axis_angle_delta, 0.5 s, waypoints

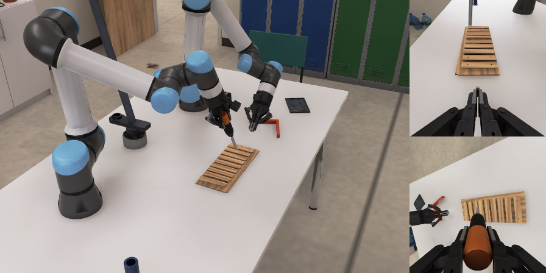R 435 -42 241, 13 40 -91, -15 -90 -42, 33. L 437 251 64, -2 -76 -65, -100 3 1, 2. Camera 1014 -1300 1013, -40 76 -52, 89 45 -2

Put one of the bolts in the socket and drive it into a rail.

right position: -0.1 12.0 -1.3; rotation: 0.64 0.08 0.77 9.4; gripper: 1.5
left position: 0.0 0.0 0.0; rotation: -0.97 -0.22 0.04 0.1; gripper: 0.0
